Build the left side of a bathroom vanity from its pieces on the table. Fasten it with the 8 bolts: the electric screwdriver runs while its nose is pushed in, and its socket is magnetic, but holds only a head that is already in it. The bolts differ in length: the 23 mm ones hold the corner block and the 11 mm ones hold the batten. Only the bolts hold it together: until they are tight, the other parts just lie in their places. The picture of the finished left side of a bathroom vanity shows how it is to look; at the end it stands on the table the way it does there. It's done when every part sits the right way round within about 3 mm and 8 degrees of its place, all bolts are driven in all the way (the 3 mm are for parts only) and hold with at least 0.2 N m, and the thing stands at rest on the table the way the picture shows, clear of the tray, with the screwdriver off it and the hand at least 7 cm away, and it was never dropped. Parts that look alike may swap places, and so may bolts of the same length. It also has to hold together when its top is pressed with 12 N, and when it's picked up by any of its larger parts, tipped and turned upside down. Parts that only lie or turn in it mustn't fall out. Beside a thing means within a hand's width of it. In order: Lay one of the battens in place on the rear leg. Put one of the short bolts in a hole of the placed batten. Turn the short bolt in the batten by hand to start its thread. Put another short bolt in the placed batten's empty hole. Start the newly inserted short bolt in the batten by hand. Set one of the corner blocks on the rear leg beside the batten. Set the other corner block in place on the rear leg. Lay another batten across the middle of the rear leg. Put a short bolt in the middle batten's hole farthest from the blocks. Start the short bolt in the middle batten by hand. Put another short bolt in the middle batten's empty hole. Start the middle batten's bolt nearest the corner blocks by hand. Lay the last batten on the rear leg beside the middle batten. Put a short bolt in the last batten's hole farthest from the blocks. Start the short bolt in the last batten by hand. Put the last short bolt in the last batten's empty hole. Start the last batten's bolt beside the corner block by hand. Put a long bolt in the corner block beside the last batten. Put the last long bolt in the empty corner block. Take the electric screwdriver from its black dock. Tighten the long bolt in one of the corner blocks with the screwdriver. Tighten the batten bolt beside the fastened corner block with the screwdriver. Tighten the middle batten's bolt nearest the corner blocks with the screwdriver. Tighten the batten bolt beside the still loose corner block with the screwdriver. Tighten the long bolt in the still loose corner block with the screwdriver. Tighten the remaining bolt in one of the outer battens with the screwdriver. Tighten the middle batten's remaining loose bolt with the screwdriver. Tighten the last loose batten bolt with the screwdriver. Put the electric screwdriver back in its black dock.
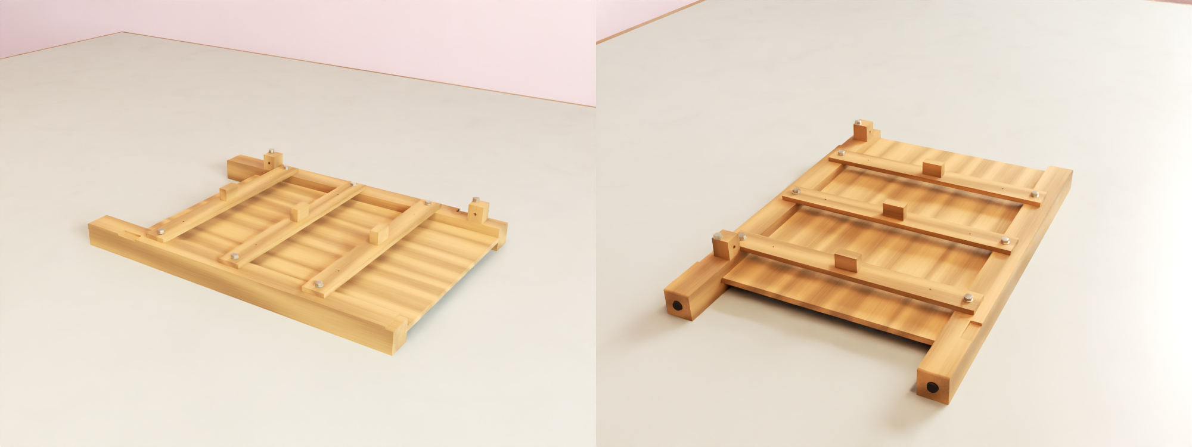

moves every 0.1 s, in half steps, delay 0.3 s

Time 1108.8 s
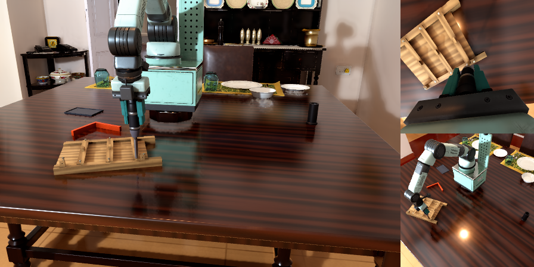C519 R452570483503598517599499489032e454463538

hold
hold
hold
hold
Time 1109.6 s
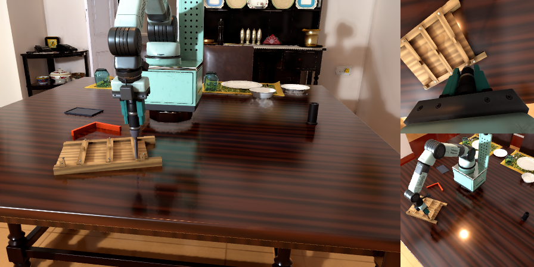C519 R452570483503598517599499489032e454463538

hold
hold
hold
hold
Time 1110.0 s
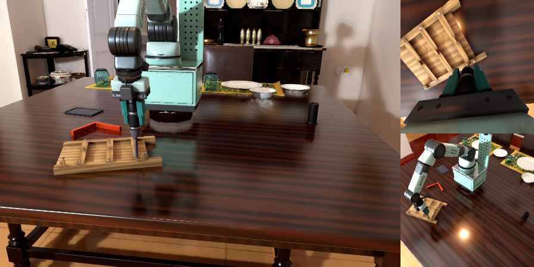C519 R452570483503598517599499489032e454463538

hold
hold
hold
hold
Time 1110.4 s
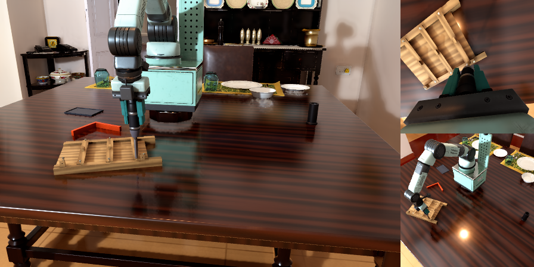C519 R452570483503598517599499489032e454463538

hold
hold
hold
hold
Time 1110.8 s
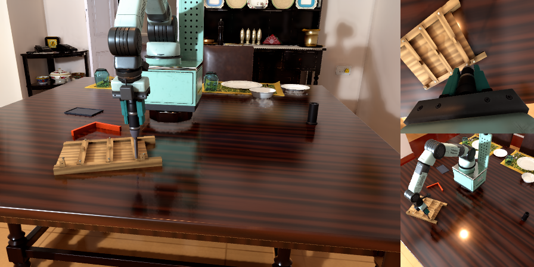C519 R452570483503598517599499489032e454463538

hold
hold
hold
hold
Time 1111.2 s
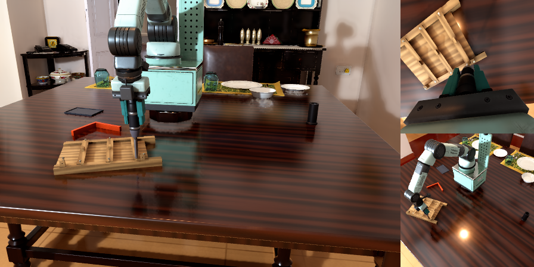C519 R452570483503598517599499489032e454463538

hold
hold
hold
hold
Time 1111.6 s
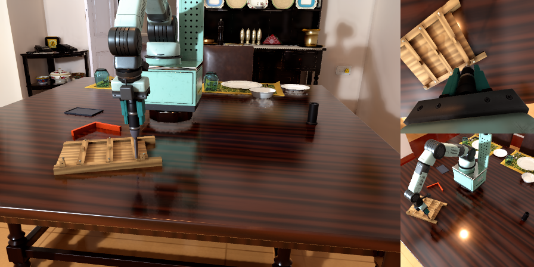C519 R452570483503598517599499489032e454463538

hold
hold
hold
hold
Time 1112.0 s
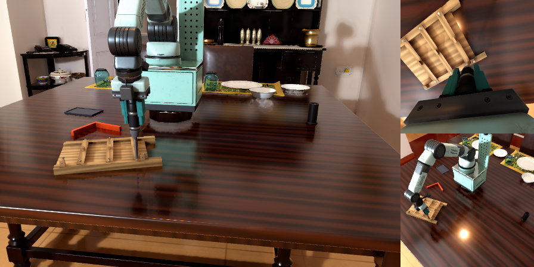C519 R452570483503598517599499489032e454463538

hold
hold
hold
hold
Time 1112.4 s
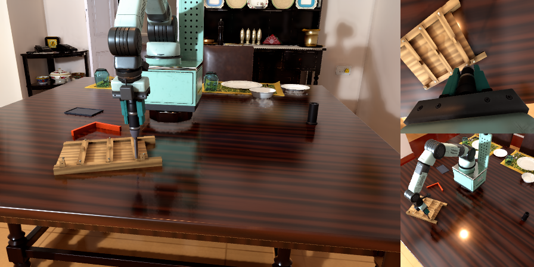C519 R452570483503598517599499489032e454463538

hold
hold
hold
hold
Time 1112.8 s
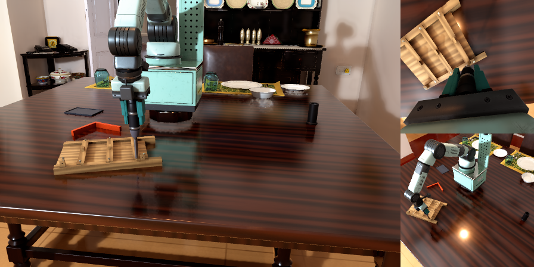C519 R452570483503598517599499489032e454463538

hold
hold
hold
hold
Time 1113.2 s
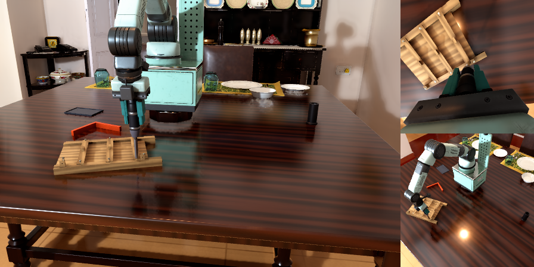C519 R452570483503598517599499489032e454463538

hold
hold
hold
hold
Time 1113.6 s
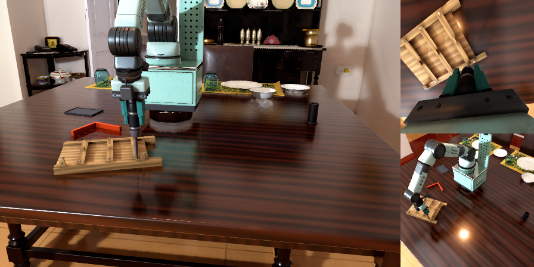C519 R452570483503598517599499489032e454463538

hold
hold
hold
hold
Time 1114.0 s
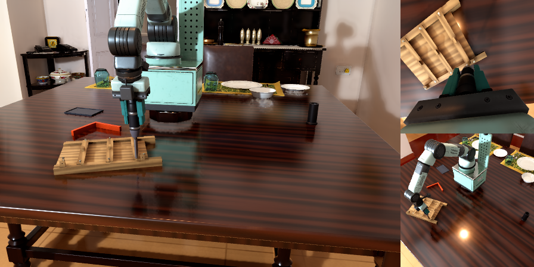C519 R452570483503598517599499489032e454463538

hold
hold
hold
hold
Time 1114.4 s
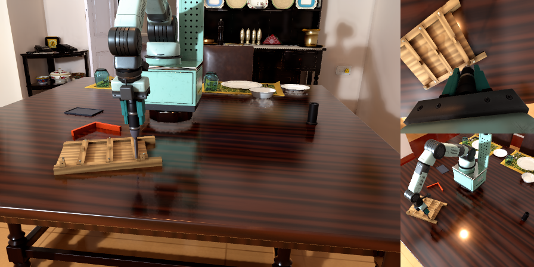C519 R452570483503598517599499489032e454463538

hold
hold
hold
hold
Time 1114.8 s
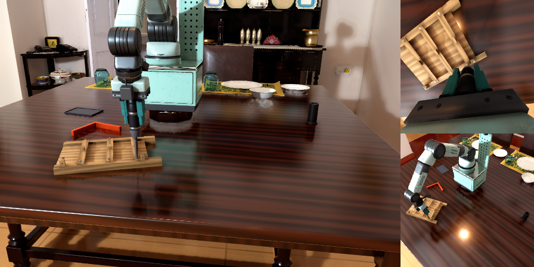C519 R452570483503598517599499489032e454463538

hold
hold
hold
hold
